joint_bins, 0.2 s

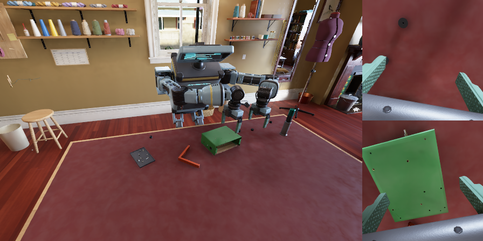R joints 122 -5 -83 67 -93 99 -32, 523 85 162, 1 -4 -100, 97 24 0, 110. L joints 116 64 -84 115 -92 94 -25, 458 328 121, -1 3 -100, 97 25 -1, 110. Torso joints 356. Base. Camera 1259 -388 688, -84 20 -51, 23 97 0

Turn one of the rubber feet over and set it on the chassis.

128 127 128 127 128 128 128 255 128 128 128 128 128 128 127 255 128 128 137 128
